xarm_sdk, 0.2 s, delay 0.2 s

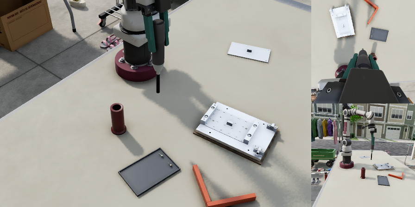R 251 -195 317, 15 -1 -99, -17 -99 -1, 33. Camera 716 -785 821, -45 57 -69, 77 63 1
arm.set_servo_cartesian([251.2, -195.1, 317.0, -179.4, -8.5, -9.9])
arm.set_gripper_position(354)

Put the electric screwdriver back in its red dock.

arm.set_servo_cartesian([185.3, -257.1, 306.6, -180.0, -8.0, -10.0])
arm.set_gripper_position(0)
